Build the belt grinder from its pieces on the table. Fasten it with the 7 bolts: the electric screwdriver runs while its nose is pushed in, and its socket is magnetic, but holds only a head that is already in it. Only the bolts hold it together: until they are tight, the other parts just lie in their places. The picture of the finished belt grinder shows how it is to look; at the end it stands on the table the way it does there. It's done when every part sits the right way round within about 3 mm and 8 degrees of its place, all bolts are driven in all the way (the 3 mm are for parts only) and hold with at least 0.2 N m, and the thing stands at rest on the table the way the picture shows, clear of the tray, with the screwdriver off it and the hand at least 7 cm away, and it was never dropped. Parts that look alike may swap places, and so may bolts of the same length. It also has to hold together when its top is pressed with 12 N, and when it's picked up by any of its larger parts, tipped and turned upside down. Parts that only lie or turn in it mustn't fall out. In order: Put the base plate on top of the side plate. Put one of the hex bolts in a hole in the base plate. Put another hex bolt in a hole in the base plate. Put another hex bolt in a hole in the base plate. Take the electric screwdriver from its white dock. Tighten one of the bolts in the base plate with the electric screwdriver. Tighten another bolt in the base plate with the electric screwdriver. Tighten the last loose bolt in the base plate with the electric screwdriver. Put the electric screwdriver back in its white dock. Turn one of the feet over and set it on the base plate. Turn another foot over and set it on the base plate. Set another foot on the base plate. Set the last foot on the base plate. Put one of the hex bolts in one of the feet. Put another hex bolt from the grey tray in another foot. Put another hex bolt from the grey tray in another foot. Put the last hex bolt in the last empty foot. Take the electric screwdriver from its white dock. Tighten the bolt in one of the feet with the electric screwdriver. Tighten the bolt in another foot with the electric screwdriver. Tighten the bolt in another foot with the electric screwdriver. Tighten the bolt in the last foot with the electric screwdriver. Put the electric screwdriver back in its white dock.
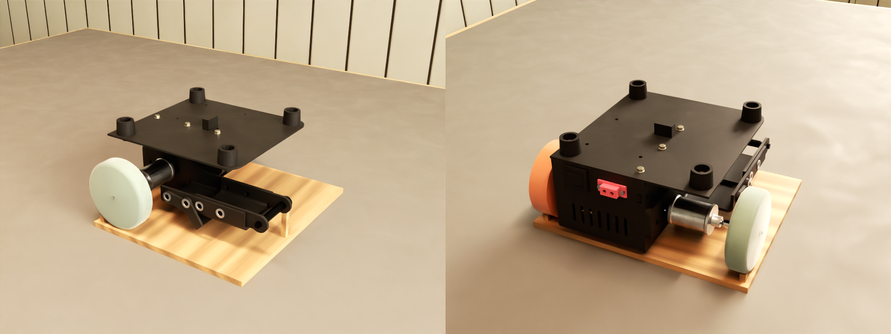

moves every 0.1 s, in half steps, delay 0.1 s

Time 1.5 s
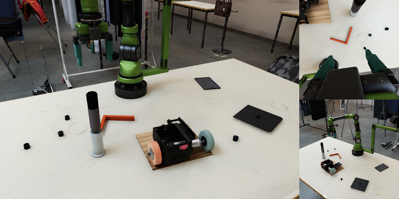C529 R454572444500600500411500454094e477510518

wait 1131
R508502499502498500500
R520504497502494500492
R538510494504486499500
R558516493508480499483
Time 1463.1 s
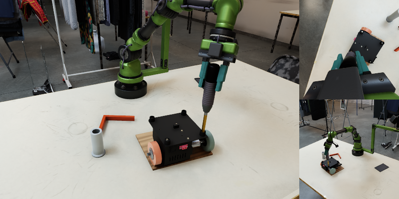C529 R544575401483594470415501553038e519531487

hold
R500508500
hold
R500508500
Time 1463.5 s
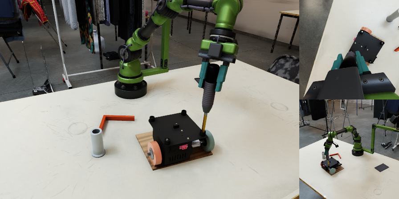C529 R544576401483594470415501553038e519531487

hold
R500508500
hold
R500508500
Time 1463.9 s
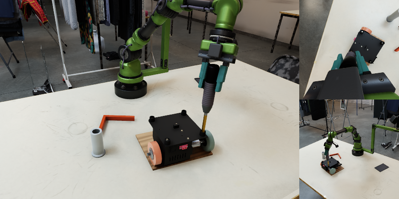C529 R544576401483594470415501553038e519531487

hold
R500508500
hold
R500508500
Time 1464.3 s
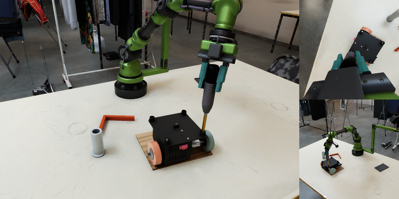C529 R544576401483594470415501553038e519531487

hold
R500510500
hold
hold
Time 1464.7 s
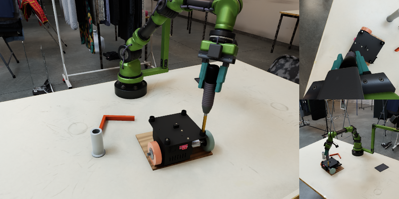C529 R544576401483594470415502553038e519531487

hold
hold
hold
R500510498
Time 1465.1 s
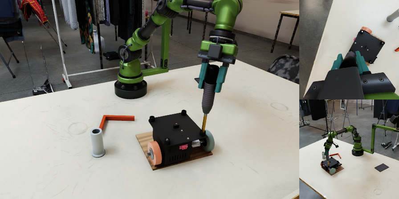C529 R544576401483594470415502553038e519531487

hold
hold
hold
R500510500
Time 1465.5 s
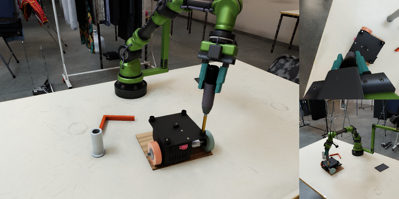C529 R544577400483594470415501553038e519531487

hold
hold
hold
hold
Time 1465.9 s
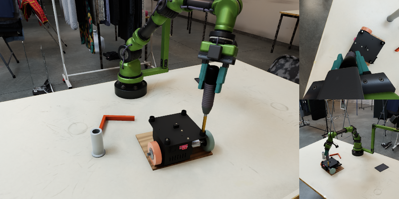C529 R544577401483594470415501553038e519531487

hold
hold
hold
R500510500
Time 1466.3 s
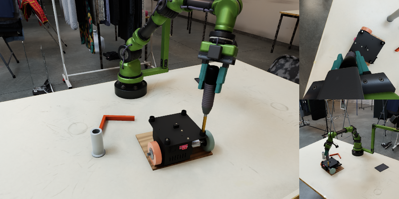C529 R544577401483594470415501553038e519531487

hold
hold
hold
hold
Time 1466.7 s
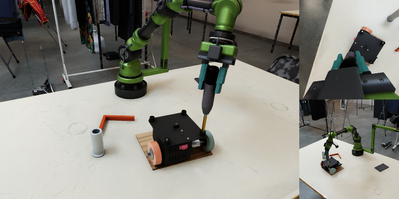C529 R544577401483594470415501553038e519531487

hold
R500510500
hold
R500510500500500500500
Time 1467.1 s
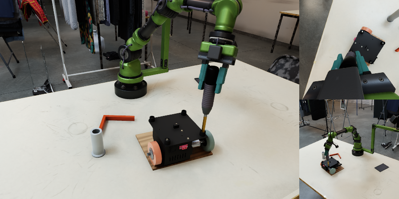C529 R544577400483594470415501552038e519531487

hold
hold
hold
hold
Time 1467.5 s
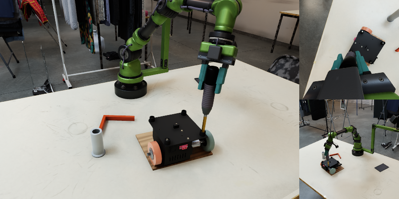C529 R544577401483594469415502552038e519531488

hold
hold
hold
Re526514510
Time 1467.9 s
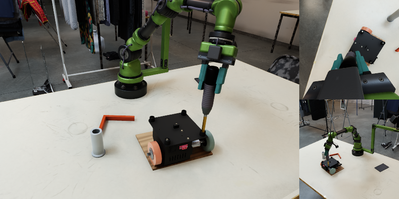C529 R544577401483594469415502552038e519531488

hold
hold
hold
hold
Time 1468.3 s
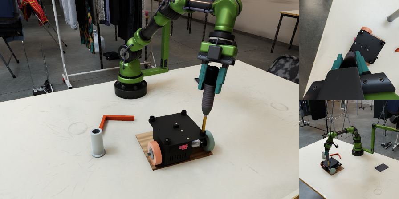C529 R544577401483594469415502552038e522533489

hold
hold
hold
hold
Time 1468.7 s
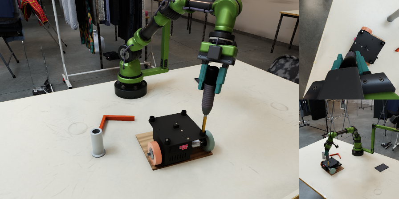C529 R544577401483594469415502552038e522533489

hold
hold
hold
hold
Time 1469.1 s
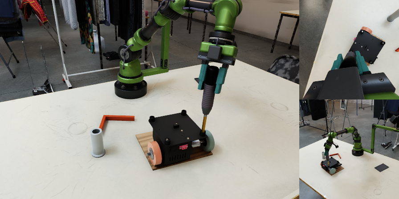C529 R544577401483594469415502552038e522533489

hold
hold
hold
hold
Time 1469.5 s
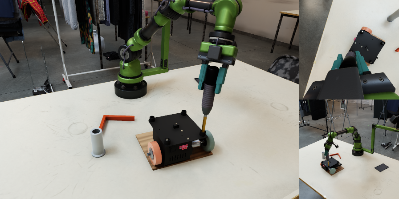C529 R544577401483594469415502552038e522533489

hold
hold
hold
hold
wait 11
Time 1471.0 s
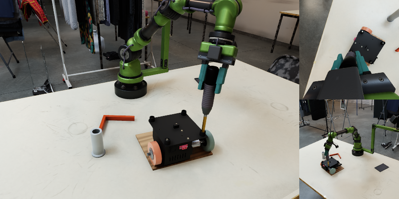C529 R544577401483594469415502552038e522533489

hold
hold
hold
hold
hold
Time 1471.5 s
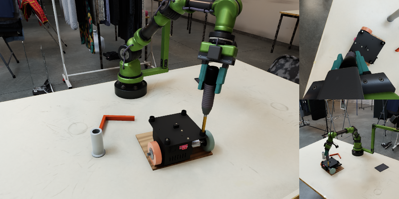C529 R544577401483594469415502552038e522533489

hold
hold
hold
hold
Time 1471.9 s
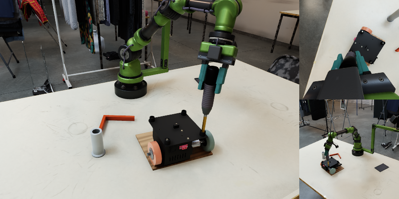C529 R544577401483594469415502552038e522533489

hold
hold
hold
hold
hold
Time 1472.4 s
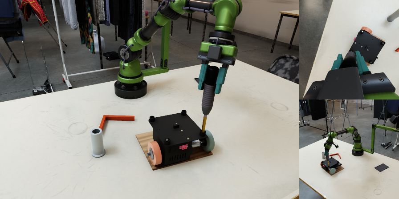C529 R544577401483594469415502552038e522533489

hold
hold
hold
hold
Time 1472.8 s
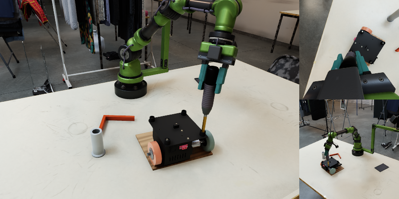C529 R544577401483594469415502552038e522533489

hold
hold
hold
hold
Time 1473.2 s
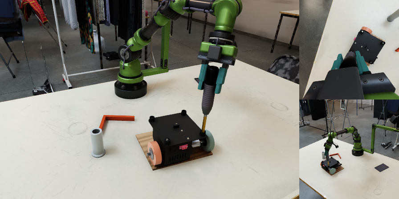C529 R544577401483594469415502552038e522533489

hold
hold
hold
hold
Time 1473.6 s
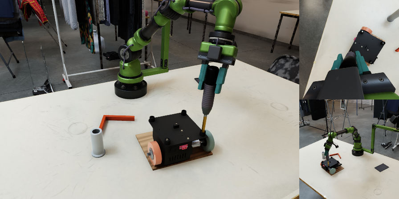C529 R544577401483594469415502552038e522533489

hold
hold
hold
hold
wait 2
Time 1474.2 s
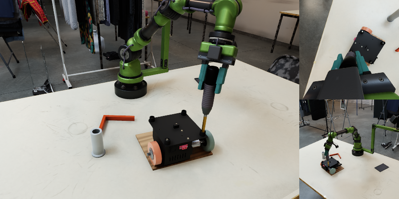C529 R544577401483594469415502552038e522533489

hold
hold
hold
hold
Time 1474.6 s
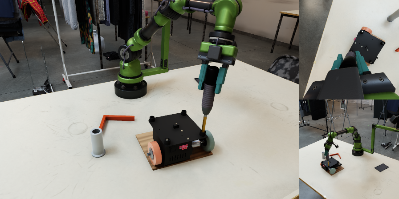C529 R544577401483594469415502552038e522533489

hold
hold
hold
hold
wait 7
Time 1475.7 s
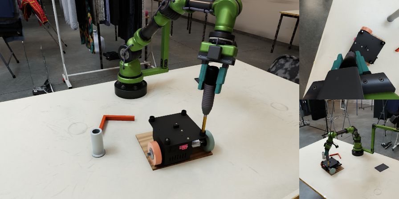C529 R544577401483594469415502552038e522533489

hold
hold
hold
hold
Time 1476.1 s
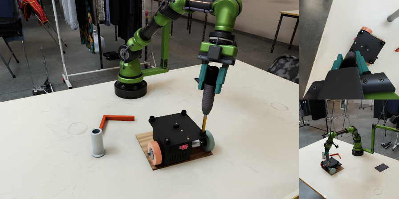C529 R544577401483594469415502552038e522533489

hold
hold
hold
hold
hold
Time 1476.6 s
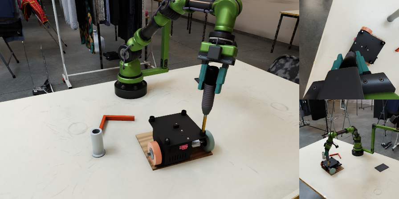C529 R544577401483594469415502552038e522533489

hold
hold
hold
hold
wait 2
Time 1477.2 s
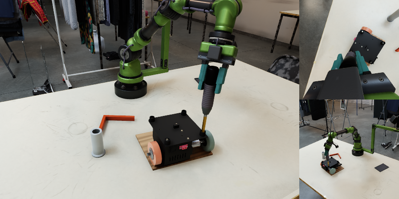C529 R544577401483594469415502552038e522533489

hold
hold
hold
hold
hold
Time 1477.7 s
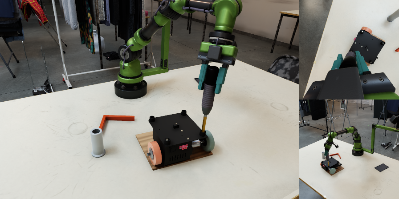C529 R544577401483594469415502552038e522533489

hold
hold
hold
hold
hold
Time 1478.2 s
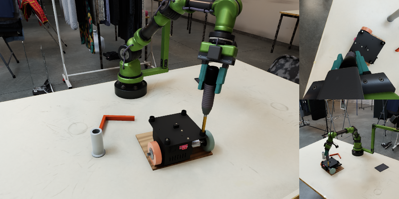C529 R544577401483594469415502552038e522533489

hold
hold
hold
hold
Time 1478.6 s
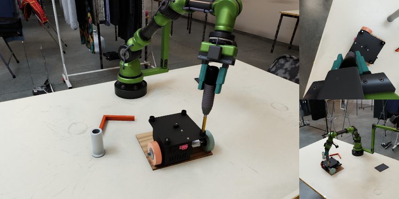C529 R544577401483594469415502552038e522533489

hold
hold
hold
hold
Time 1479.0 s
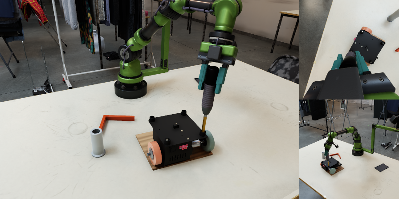C529 R544577401483594469415502552038e522533489

hold
hold
hold
hold
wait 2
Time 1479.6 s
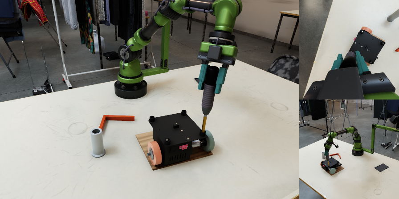C529 R544577401483594469415502552038e522533489

hold
hold
hold
hold
hold
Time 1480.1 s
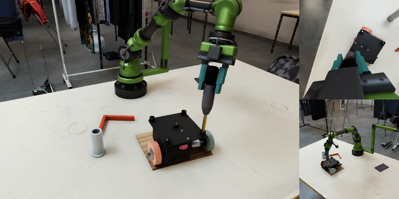C529 R544577401483594469415502553038e522533489

hold
hold
hold
hold
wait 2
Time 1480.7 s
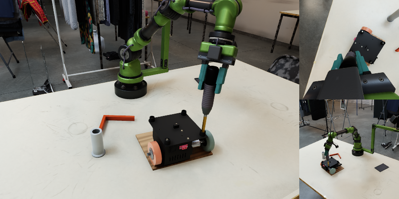C529 R544577401483594469415502552038e522533489

hold
hold
hold
hold
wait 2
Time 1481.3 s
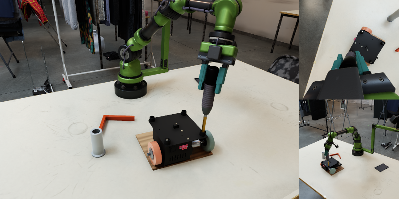C529 R544577401483594469415502552038e522533489

hold
hold
hold
hold
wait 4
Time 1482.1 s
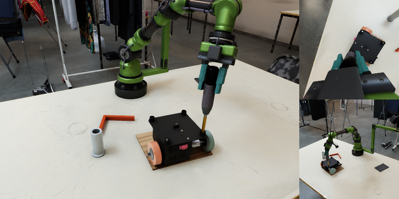C529 R544577401483594469415502553038e522533489

hold
hold
hold
hold
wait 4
